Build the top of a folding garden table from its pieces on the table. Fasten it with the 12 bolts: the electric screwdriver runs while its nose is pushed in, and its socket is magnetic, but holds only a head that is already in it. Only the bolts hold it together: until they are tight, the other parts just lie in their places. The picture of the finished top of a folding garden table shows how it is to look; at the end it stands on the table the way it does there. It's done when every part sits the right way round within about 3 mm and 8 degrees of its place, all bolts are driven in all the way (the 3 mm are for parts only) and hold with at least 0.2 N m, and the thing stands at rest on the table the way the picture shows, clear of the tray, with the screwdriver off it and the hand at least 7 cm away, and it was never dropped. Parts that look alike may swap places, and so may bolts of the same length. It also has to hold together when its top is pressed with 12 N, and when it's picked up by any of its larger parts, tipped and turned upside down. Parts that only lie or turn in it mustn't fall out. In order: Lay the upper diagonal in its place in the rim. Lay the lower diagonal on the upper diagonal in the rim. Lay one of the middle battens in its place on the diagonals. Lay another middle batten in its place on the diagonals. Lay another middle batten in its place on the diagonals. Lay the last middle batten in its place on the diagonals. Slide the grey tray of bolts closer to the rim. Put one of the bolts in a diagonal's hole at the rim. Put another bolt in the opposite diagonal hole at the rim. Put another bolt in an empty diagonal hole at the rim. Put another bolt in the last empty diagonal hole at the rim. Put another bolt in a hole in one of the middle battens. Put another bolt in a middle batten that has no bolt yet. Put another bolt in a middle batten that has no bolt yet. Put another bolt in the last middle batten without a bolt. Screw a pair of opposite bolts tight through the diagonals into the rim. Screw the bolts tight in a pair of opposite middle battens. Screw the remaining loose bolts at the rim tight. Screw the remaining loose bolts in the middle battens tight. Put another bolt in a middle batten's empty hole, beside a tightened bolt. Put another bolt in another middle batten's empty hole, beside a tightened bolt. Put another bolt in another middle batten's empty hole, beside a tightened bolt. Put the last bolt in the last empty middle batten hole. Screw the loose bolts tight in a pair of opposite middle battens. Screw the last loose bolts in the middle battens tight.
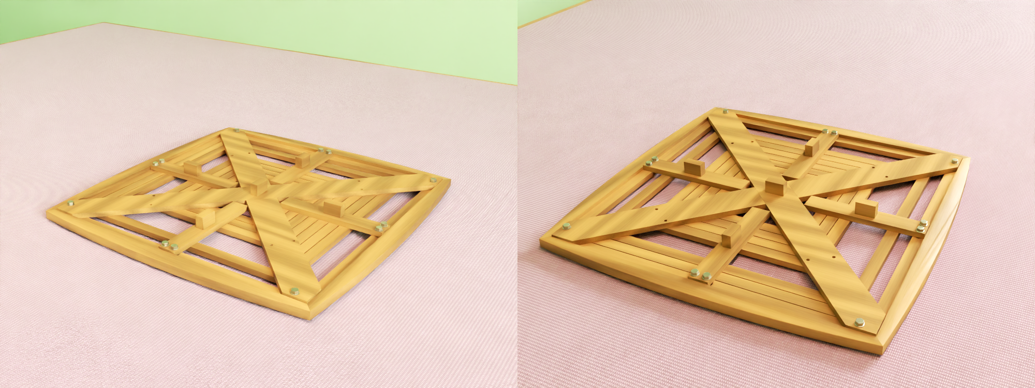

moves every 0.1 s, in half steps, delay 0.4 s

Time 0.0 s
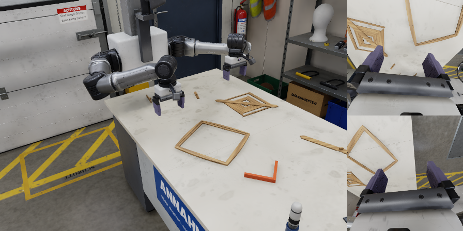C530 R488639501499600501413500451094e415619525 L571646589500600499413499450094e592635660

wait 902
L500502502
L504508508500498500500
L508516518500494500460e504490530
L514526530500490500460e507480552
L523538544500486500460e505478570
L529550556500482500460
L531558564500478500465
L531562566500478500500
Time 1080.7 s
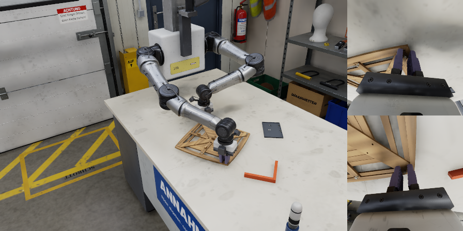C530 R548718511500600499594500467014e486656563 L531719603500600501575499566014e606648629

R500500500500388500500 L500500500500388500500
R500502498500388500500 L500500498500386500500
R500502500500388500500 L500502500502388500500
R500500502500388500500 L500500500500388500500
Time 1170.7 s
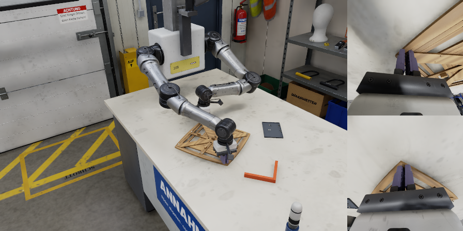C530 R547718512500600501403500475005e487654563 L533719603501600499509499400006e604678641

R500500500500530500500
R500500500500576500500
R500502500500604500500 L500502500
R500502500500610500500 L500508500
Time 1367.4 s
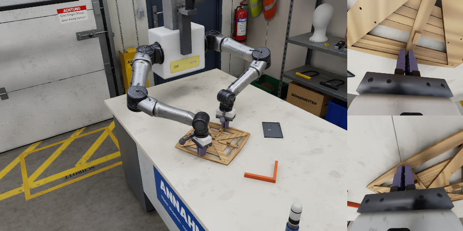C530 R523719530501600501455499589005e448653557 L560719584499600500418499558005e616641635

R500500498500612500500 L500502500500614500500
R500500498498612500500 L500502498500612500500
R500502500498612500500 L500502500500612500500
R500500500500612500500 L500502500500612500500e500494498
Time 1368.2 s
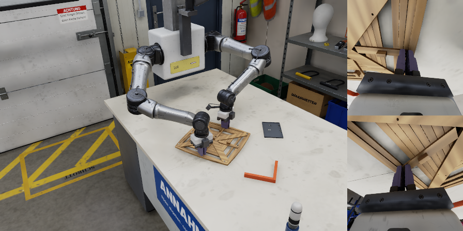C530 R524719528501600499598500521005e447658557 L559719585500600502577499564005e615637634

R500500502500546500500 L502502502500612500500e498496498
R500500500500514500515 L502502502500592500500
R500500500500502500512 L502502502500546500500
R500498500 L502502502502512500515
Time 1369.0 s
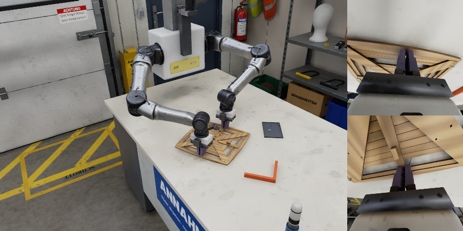C530 R523719528500600499580500440005e447660558 L560719586501600500583500444005e614635634

R500500500500388500500 L500500500500434500500
R498500498500386500500 L498500498500400500500e500500500
R500500500500388500500 L498498498500388500500
R500500500500388500500 L498498500500386500500
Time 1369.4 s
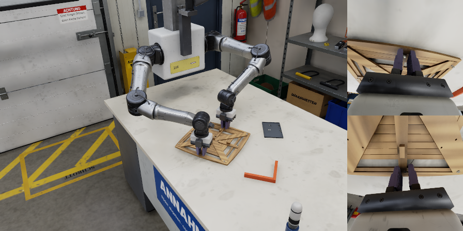C530 R523718528500600499595500470017e448659558 L560719586501600501585500447017e614635634

R500500500500388500500 L500500502500388500500e500504500
R500500500500388500500 L500500500500388500500
R500500500500388500500e502484496 L500500498500388500500
R500500500500388500500 L500500500500386500500
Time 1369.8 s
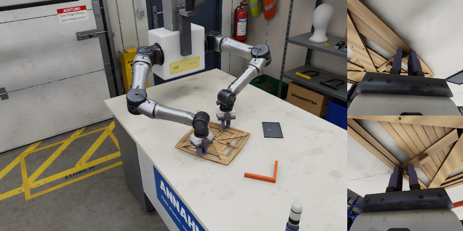C530 R524718529501600499579500561017e448657557 L559719585500600501596500529017e615637634

R500500500500388500500 L500500500500386500500e500502500
R500500502500388500500 L500500502502388500500
R500500500500388500500 L500500500502388500500
R500500498500388500500 L500500500500388500500e502506502
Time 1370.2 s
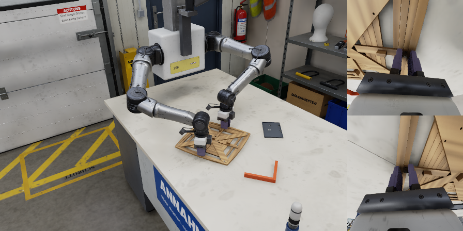C530 R524718529501600500516500599017e448655557 L559719585499600501551500586017e615637634

R500500500500388500500 L500500500500388500500
R500500500500388500500 L500500500500388500500
R500500500500388500500 L500502500500388500500e502508502
R500500500500388500500e504488498 L500500500500388500500
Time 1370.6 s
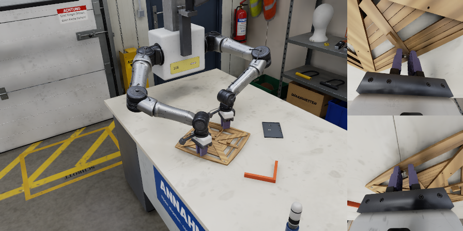C530 R523719530501600501436500577017e448653556 L560719584499600501467499595017e616639635

R500498500500388500500 L500498500500388500500
R500500498500388502500 L500500498500388500500
R500502500500388502500 L500502500500386500500
R500500502500410500500 L500500502500388500500e502510504
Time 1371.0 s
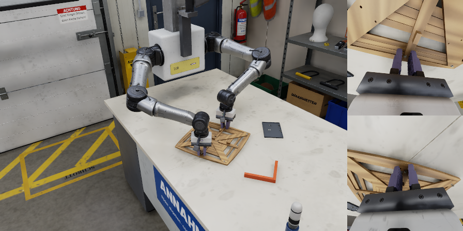C530 R522719530500600501400500501017e448652556 L561719584499600500407499537017e616640635

R500500502500454500500 L500500500500388500500
R500500500500488500500 L500502500500388500500e502510504
L500502500500386500500
R500500500 L500498500500388500500e502510504
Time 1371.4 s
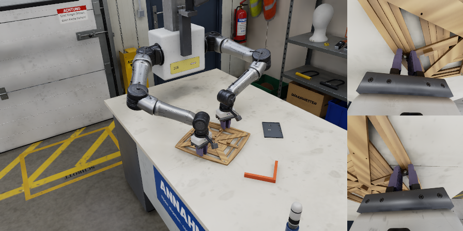C530 R522718529499600501432500427017e449650556 L561719585500600499411499454017e616643636

L500500500500388500500
L500500500500408500500
L500500500500454500500
L500500500500488500500
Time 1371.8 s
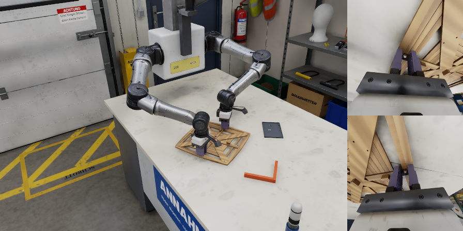C530 R522718529499600501441500419017e449650556 L561719586501600499477500403017e617645637

hold
L500500500
hold
hold
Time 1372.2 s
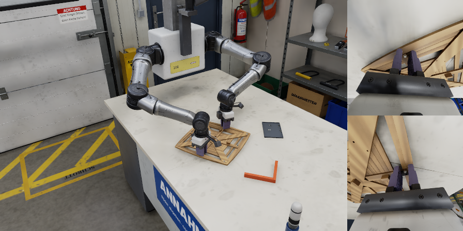C530 R522718529499600501441500420017e449649556 L561719586501600500529500404017e617648638

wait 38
R500500500500508500500 L500500500500524500500e500490496
R500500500500520500483 L500500500498556500500
R500500500500518500500 L500500500498574500500
L500500500500576500489
L500500500500554500500e496490496
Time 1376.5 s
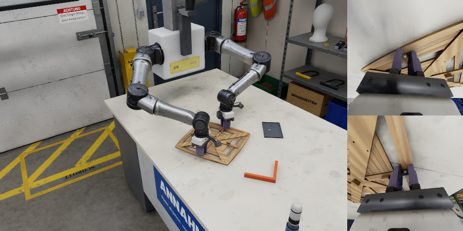C530 R522718529499600501440500420017e449649556 L561719586501600500527500404017e617648638

L500500500500522500500
L500500500
hold
hold
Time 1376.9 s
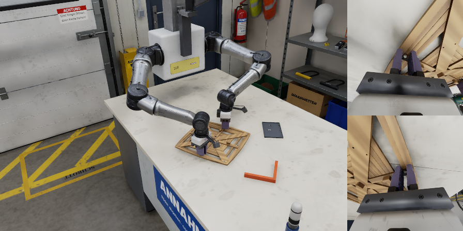C530 R522719529499600501433500426007e449650556 L561719586501600499475499403016e617646637

L500500500500502500500
R500504500 L500502500500534500500
R498510500 L500502500500578500500
R498516500 L500502500500604500500e498488494
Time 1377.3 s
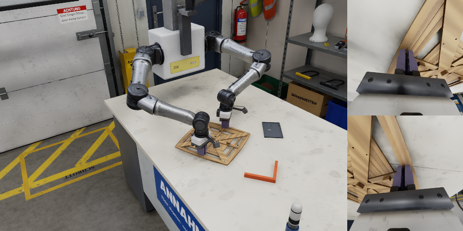C530 R522719529499600501433500426004e449650556 L561719585501600499470499405005e617645637

R498524502 L500502500500612500500
R498530502 L500502500500612500500
R498534504500502500500 L500502500500612500500e496488496
R498536504500532500500 L500502500500614500500
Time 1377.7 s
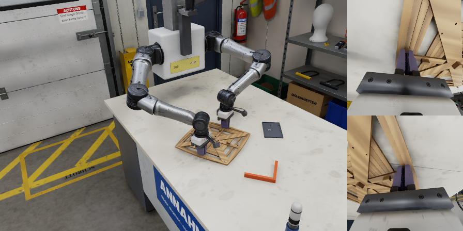C530 R522719529499600501433500426004e449650556 L561719585500600499436499423005e617644637

R498536504500574500500 L500502500500614500500
R498536504500600500500 L500502500498612500500e496492496
R498536504500606500500 L500502500498612500500
R498536504502606502500 L500502502500612500500
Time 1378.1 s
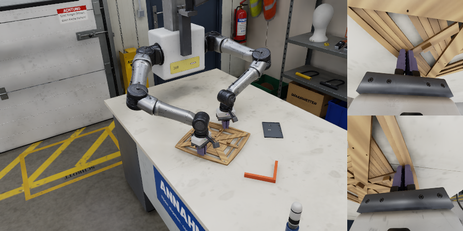C530 R522719529500600501430500429004e449650556 L561719584499600500400499498005e616642636

R498536506502608500500 L500502502500612500500e498492496
R498536506500608500500 L500502502498612500500
R498536508500606500500 L500502502498612500500
R500536508500606500500 L500502500500612500500e496490496
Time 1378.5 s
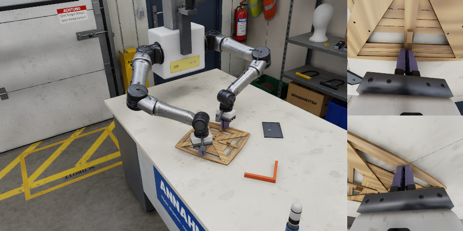C530 R522719530500600501400500493005e449651556 L560719584499600501434499575005e616640635

R500536508500608500500 L500502500500612500500
R502536508500608500500 L500502500500612500500
R504536508500606500500e504518504 L500502500498612502500e498494496
R504536506500606500500 L500502500498612502500
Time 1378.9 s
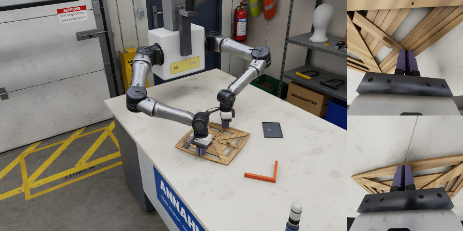C530 R523719529501600501425500566005e448653556 L559719584500600501513499599005e615639635

R502536504500606500500 L500502500498614500500
R502536504500576500500 L500502500500612500500e496494496
R500536502500534500500 L500502500500610500500
R500530502 L500502500498578500500
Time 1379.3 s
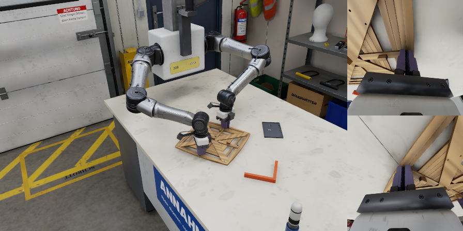C530 R523719529501600500495500600004e447655557 L559719585500600502583499555005e615637634

R500520502 L500502500498532500512
R502510500 L500500500
R502502500500500500514 L500500500500500502500
R502498500500500500512
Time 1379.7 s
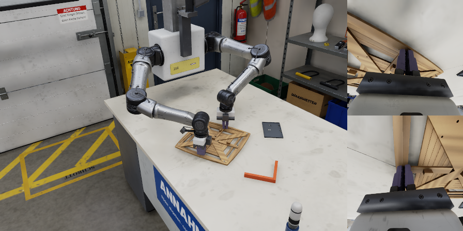C530 R523719529501600500538499592005e447656557 L560719586502600501597499477005e614635633

L502500500500500500500
hold
hold
hold
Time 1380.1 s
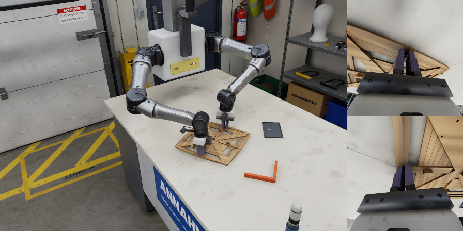C530 R523719529501600500538500592005e447656557 L560719586501600501595499470014e614636634

L500500500500498500500
L500500500500466500500
L500500500500420500500e498498498
R500500500 L498502500500394500500
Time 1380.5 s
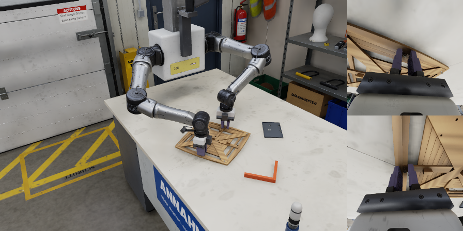C530 R524718529501600500538500592017e447656557 L560719586501600501595499470017e615636634

R500498498 L498502500500388500500
L500502500500388500500e502506502
R500498500 L500502500500388500500
L500500500500388500500
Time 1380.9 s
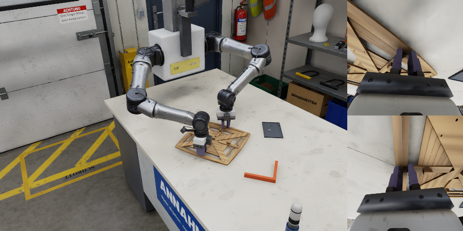C530 R524718529501600500538500592017e447656557 L559719585501600501598499520017e614636634

L500500500500388500500e500504502
R500502500 L500500500500388500500
L500502498500388500500e500504500
L500504500500386500500
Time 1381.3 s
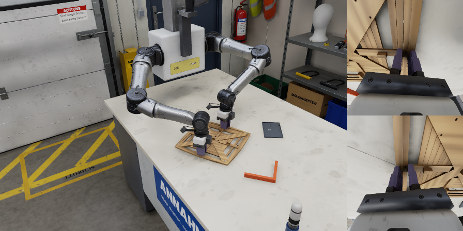C530 R524718529501600500538500592017e447656557 L559719585500600501558499581017e615637634

L500498502500388500500
L500500500500388500500e502506502
L500502500500388500500
L500500500500388500500e502506502
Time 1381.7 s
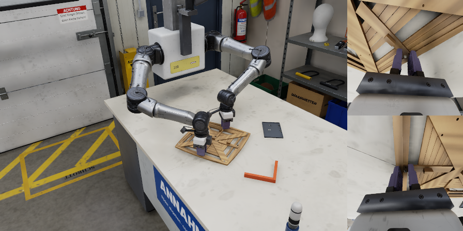C530 R524718529501600500538500592017e448655557 L560719584499600501477499597017e615638634

L500500500500388500500
L500500500500388500500
L500500500500388500500e502508504
L500502500500388502500
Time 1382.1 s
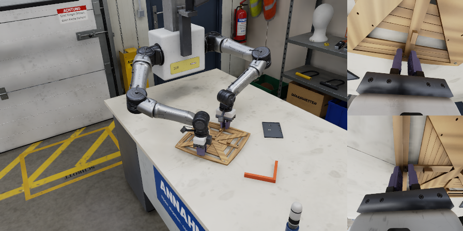C530 R524718529501600500538500592017e448655557 L560719584499600499411499546017e616640635

L500500500500388500500e502508502
L500502500500388500500
L500500500500390500500e502508504
L500500500500422500500
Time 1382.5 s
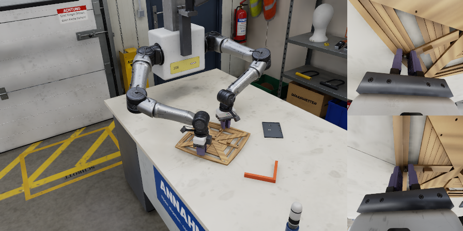C530 R524718529501600500538500592017e448655557 L561719585500600499412499453017e616643636

L500500500500466500500
hold
L500500500
hold
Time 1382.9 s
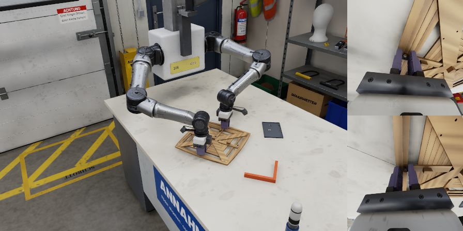C530 R524718529501600500538500592017e447655557 L561719585501600499463499407017e617644636

hold
hold
hold
hold
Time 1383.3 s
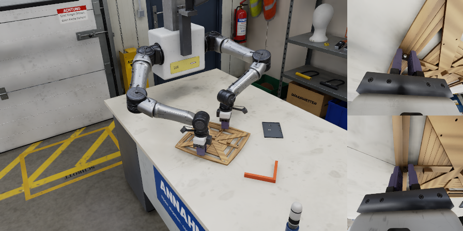C530 R524718529501600500538500592017e448655557 L561719585501600499470499404017e617644637

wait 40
L500500500500482500500
L500500500500456500500
R500496500 L500500500500438500500
R500490500 L500500502500432500489e502504502
R498482500500498500500 L500498500500450500500
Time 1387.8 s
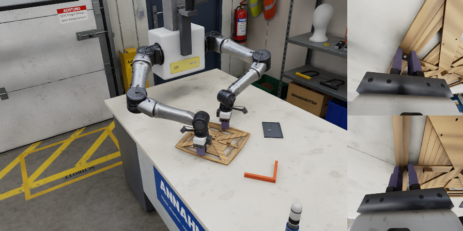C530 R524718529501600500538500592017e448655557 L561719585501600499470499405017e617645637

R496476502500496500497 L500498500500478500500
R490474506500484500507 L498500500500494500500
R480480514500466500500
R470488524500450500500 L498502500500530500500
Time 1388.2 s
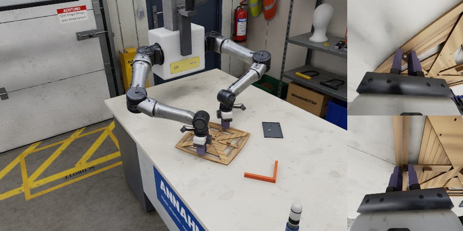C530 R524717529501600500538500592017e447655557 L561719586501600500512499401017e617646637

R460494529500438500500 L498502500500576500500
R456496531500432500500 L498502500500604500500e498486496
R456496531502432502500 L500502500500612502500
R458496531502432502500 L500502500500612500500e498488496
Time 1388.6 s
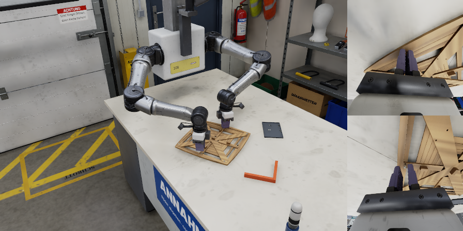C530 R522712531501600500525500597014e444652556 L561719586502600500522499402005e617646637

R458498533500432500500 L500502500500612500500
R458496533500432500500 L500502500500612500500e496488496
R458496531500430500500 L500502500500614500500
R458498529502432500500 L498500500500612500500
